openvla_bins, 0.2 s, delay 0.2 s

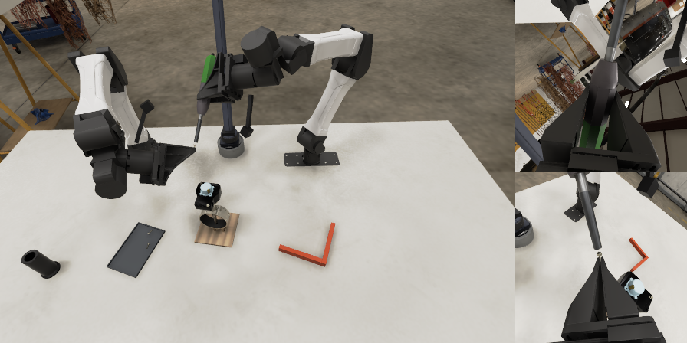R -171 -56 681, 87 8 49, 47 14 -87, 2. L -135 -186 679, -92 -2 40, -39 -4 -92, 30. Camera 717, -3 -66 -75

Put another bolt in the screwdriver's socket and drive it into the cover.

128 126 127 128 129 128 0 128 128 128 128 128 128 69
